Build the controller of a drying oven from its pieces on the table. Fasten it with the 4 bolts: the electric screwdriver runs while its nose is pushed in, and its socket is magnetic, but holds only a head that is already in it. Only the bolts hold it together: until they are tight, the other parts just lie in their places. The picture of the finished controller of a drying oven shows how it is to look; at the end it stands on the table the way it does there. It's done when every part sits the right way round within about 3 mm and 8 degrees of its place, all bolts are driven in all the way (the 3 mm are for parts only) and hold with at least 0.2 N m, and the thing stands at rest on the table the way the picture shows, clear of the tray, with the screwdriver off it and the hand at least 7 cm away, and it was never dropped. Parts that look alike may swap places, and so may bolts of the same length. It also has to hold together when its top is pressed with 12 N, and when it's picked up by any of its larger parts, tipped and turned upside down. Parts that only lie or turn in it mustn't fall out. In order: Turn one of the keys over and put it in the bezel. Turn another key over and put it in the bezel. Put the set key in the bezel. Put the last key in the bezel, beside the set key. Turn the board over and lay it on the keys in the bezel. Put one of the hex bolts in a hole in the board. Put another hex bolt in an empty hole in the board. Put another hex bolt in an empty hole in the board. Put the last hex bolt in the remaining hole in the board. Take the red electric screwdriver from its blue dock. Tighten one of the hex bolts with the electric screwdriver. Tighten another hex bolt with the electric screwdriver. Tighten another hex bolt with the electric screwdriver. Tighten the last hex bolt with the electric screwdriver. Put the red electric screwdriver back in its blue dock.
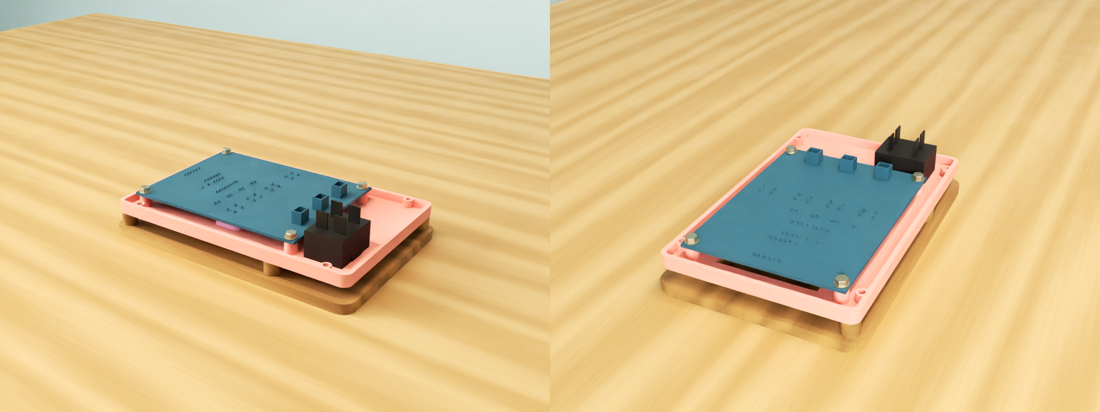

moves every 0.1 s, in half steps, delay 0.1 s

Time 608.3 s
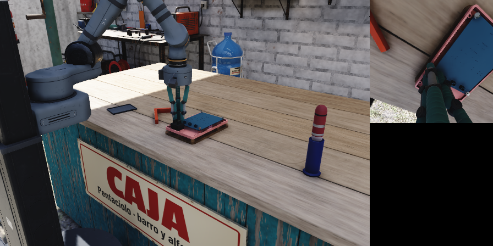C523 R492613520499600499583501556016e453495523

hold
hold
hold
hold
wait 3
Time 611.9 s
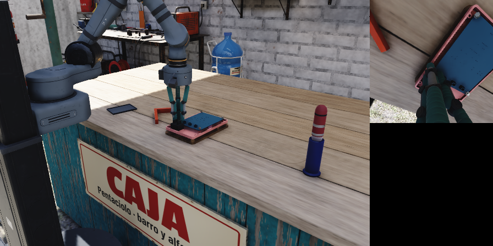C523 R492613520499600499583501556016e453495523

hold
hold
hold
hold
hold
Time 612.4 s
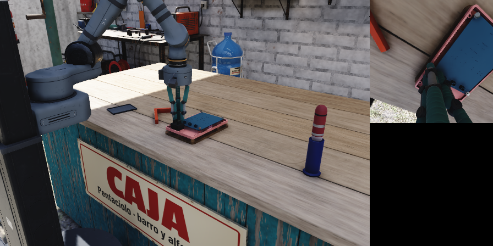C523 R492613520499600499583501556016e453495523

hold
hold
hold
hold
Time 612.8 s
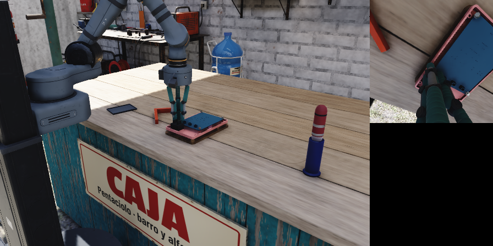C523 R492613520499600499583501556016e453495523

hold
hold
hold
hold
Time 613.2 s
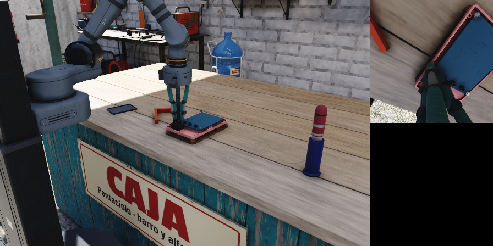C523 R492613520499600499583501556016e453495523

hold
hold
hold
hold
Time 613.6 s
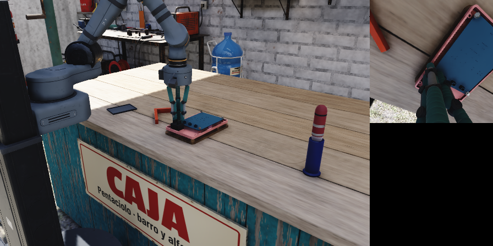C523 R492613520499600499583501556016e453495523

hold
hold
hold
hold
hold
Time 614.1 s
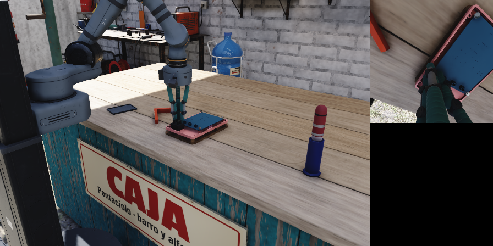C523 R492613520499600499583501556016e453495523

hold
hold
hold
hold
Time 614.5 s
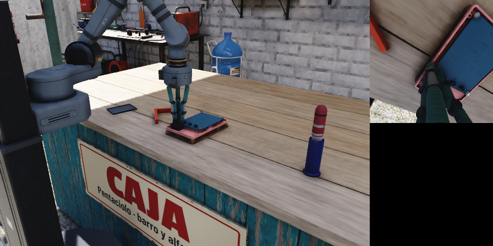C523 R492613520499600499583501556016e453495523

hold
hold
hold
hold
hold
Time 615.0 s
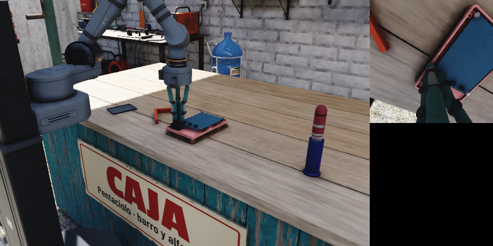C523 R492613520499600499583501556016e453495523

hold
hold
hold
hold
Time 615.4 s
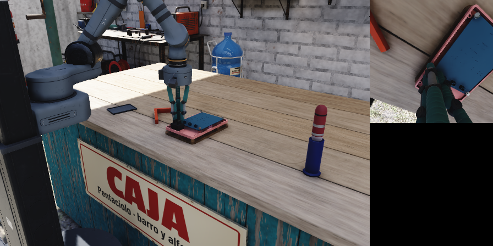C523 R492613520499600499583501556016e453495523

hold
hold
hold
hold
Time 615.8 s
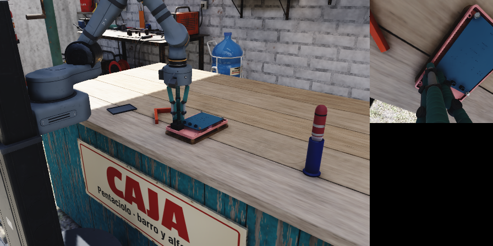C523 R492613520499600499583501556016e453495523

hold
hold
hold
hold
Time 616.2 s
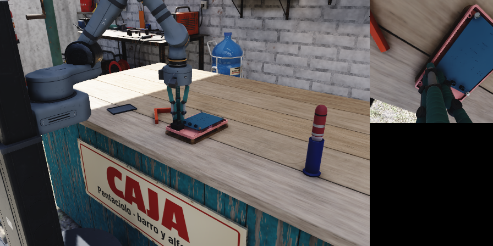C523 R492613520499600499583501556016e453495523

hold
hold
hold
hold
hold
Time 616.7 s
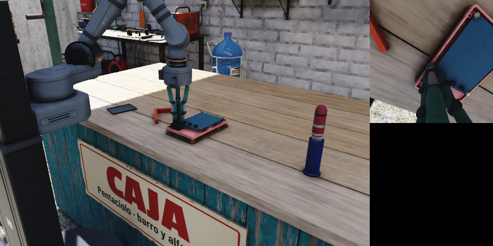C523 R492613520499600499583501556016e453495523

hold
hold
hold
hold
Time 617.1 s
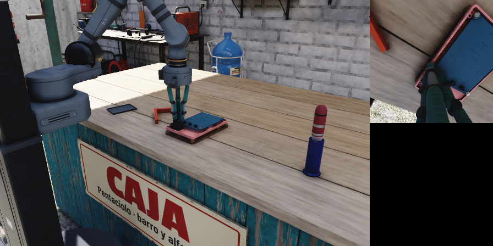C523 R492613520499600499583501556016e453495523

hold
hold
hold
hold
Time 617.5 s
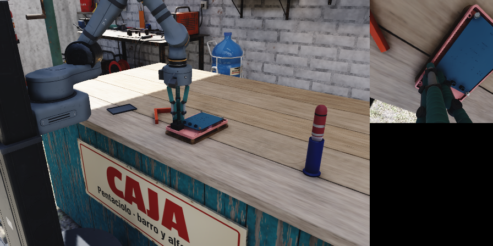C523 R492613520499600499583501556016e453495523

hold
hold
hold
hold
hold
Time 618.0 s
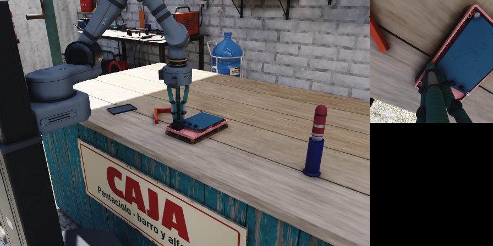C523 R492613520499600499583501556016e453495523

hold
hold
hold
hold
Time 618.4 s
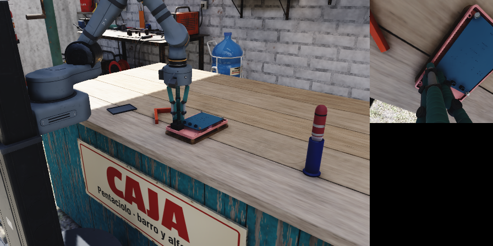C523 R492613520499600499583501556016e453495523

hold
hold
hold
hold
hold
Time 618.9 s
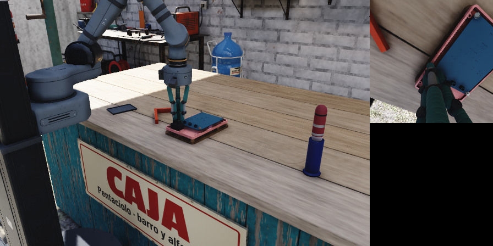C523 R492613520499600499583501556016e453495523

hold
hold
hold
hold
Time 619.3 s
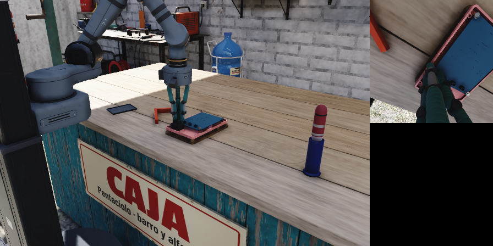C523 R492613520499600499583501556016e453495523

hold
hold
hold
hold
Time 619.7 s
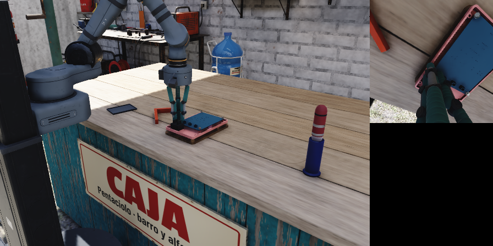C523 R492613520499600499583501556016e453495523

hold
hold
hold
hold
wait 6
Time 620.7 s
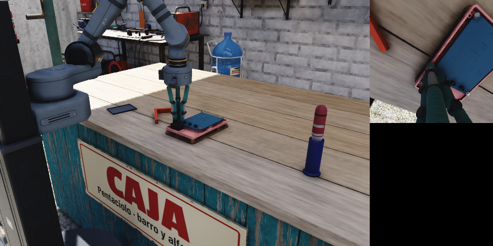C523 R492613520499600499583501556016e453495523

hold
hold
hold
hold
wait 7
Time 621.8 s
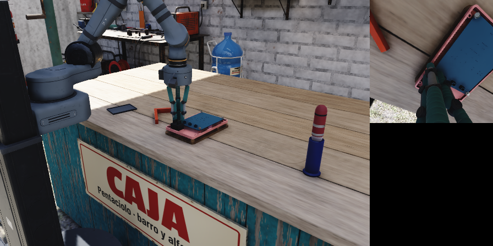C523 R492613520499600499583501556016e453495523

hold
hold
hold
hold
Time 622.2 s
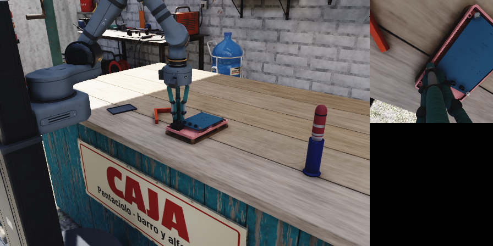C523 R492613520499600499583501556016e453495523

hold
hold
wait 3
R500498500
R501492499
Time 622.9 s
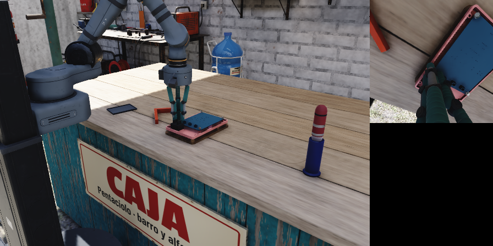C523 R492613520499600499583501556016e453495523

R500484497
R499470499
R499456499
R499448499
